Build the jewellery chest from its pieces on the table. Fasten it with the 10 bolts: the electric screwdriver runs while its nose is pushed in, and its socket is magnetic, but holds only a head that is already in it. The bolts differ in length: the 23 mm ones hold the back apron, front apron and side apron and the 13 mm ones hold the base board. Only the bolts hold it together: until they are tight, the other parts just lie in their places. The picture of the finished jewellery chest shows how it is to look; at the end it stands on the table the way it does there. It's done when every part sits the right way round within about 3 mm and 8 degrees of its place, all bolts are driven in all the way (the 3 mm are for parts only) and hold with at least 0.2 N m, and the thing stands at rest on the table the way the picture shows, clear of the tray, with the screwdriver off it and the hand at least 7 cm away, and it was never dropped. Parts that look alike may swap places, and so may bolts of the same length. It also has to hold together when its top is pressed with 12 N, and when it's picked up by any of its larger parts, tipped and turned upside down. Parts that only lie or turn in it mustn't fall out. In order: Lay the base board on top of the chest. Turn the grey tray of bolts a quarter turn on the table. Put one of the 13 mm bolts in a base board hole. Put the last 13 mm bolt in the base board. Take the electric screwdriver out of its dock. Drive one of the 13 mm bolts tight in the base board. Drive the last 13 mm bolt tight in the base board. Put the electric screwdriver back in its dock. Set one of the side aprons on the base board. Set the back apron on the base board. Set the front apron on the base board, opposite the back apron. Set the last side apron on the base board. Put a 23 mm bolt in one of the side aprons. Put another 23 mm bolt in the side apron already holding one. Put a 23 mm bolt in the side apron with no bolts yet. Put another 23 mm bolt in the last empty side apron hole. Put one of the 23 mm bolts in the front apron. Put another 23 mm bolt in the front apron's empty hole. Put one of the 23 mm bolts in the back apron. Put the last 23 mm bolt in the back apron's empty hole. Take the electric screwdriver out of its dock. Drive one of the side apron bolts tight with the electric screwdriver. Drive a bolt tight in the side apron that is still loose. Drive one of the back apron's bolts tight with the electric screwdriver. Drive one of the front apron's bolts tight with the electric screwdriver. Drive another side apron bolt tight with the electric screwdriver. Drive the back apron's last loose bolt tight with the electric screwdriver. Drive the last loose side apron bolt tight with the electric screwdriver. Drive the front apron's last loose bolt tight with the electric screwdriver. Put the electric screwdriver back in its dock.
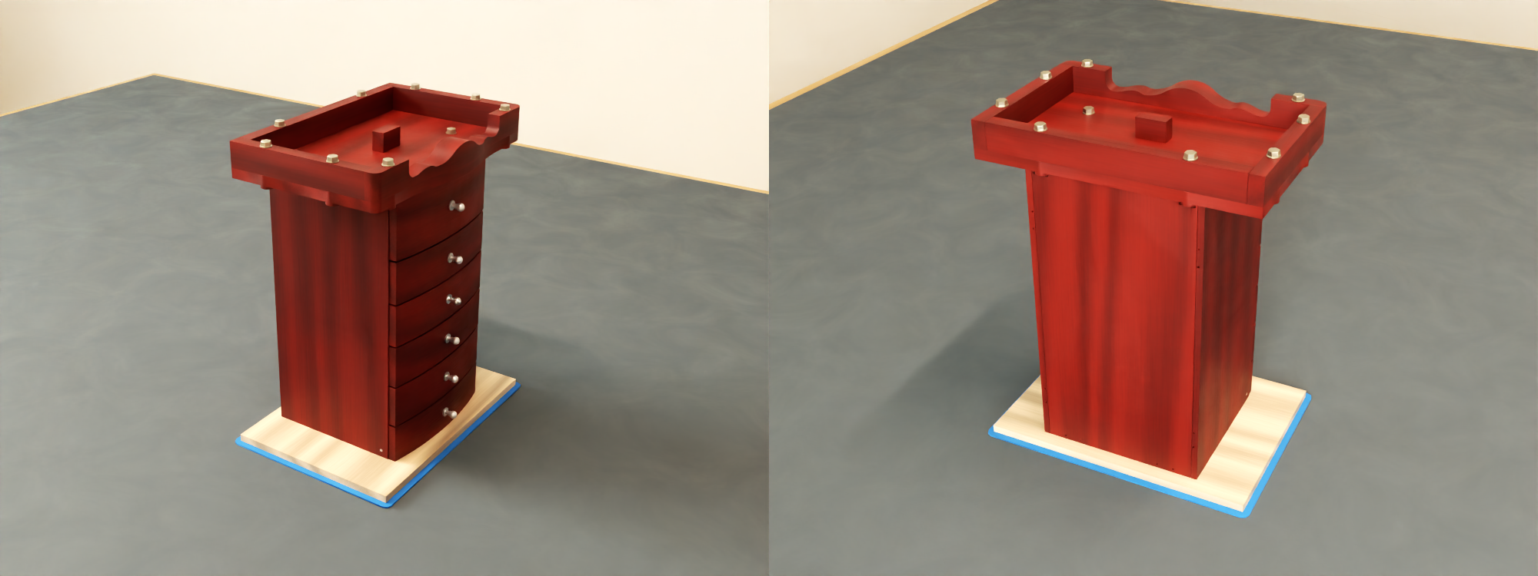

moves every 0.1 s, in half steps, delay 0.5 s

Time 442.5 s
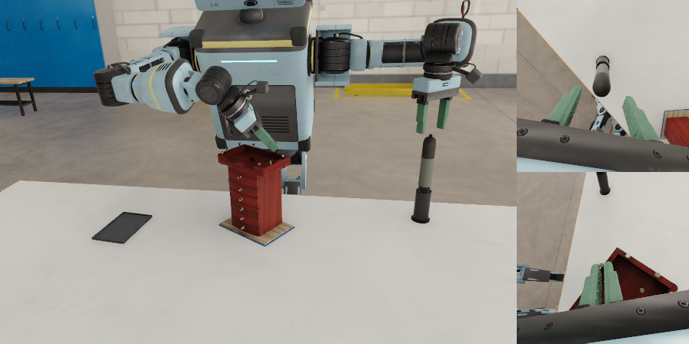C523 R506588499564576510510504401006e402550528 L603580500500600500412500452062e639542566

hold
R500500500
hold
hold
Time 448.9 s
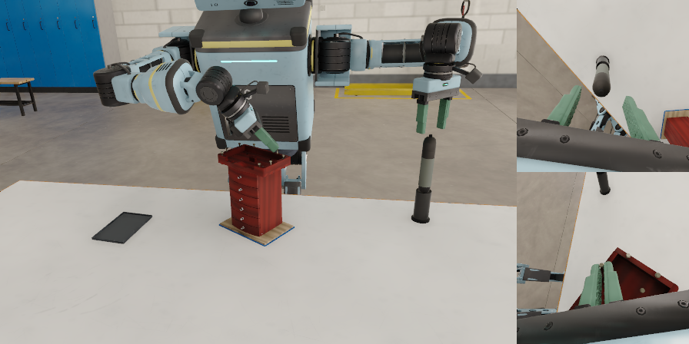C523 R506588499564576510510504401006e402550528 L603580500500600500412500452062e639542566

hold
hold
hold
hold
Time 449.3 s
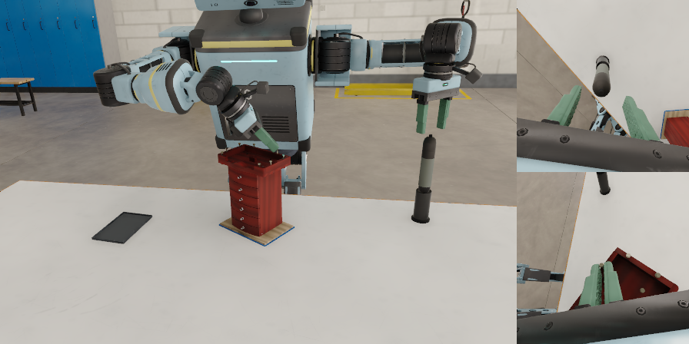C523 R506588499564576510510504401006e402550528 L603580500500600500412500452062e639542566

hold
hold
hold
hold
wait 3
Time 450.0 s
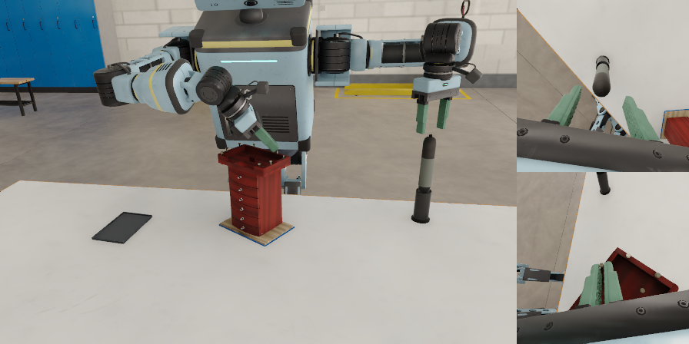C523 R506588499564576510510504401006e402550528 L603580500500600500412500452062e639542566

hold
hold
hold
hold
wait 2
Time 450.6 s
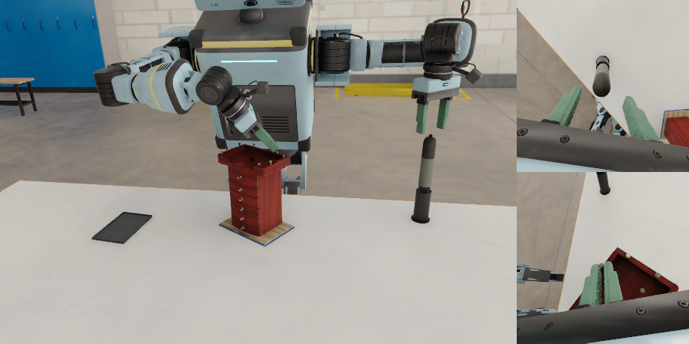C523 R506588499564576510510504401006e402550528 L603580500500600500412500452062e639542566

hold
hold
hold
hold
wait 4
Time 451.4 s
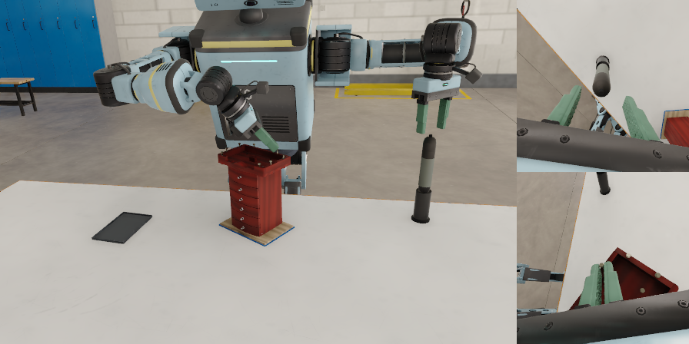C523 R506588499564576510510504401006e402550528 L603580500500600500412500452062e639542566

hold
R499504501
R499508501500500500514
R499506501500500500509
R500502500
R500500500
R500500500
R499490499
R497478500
